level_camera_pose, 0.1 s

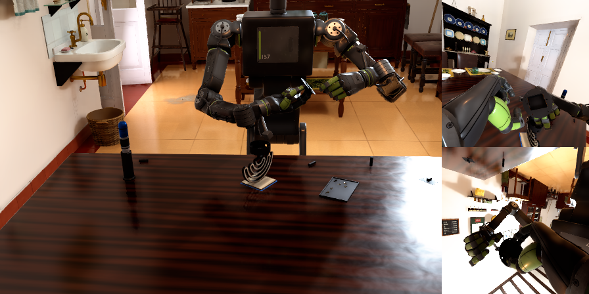R 262 492 1577, 75 -66 -4, 50 53 69, 32, tips 16 25 124, 23 72 126, 6 72 125, -11 43 56, -22 42 50. L 310 491 1545, -84 51 18, 41 37 83, 15, tips 17 -26 107, 17 -68 107, 6 -44 74, -10 -40 66, -22 -39 60. Base. Camera 828, -1 40 92, 100 4 0
R566623644575434496550553569032t500500500i500500500m500500500r500500500l500500500 L577623636416551518541537583015t500500500i500500500m500500500r500500500l500500500 B500500500

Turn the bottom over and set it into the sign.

R569625645576435492545543578017t500509498i500495498m500496499l501500501 Lr500500499l501500500
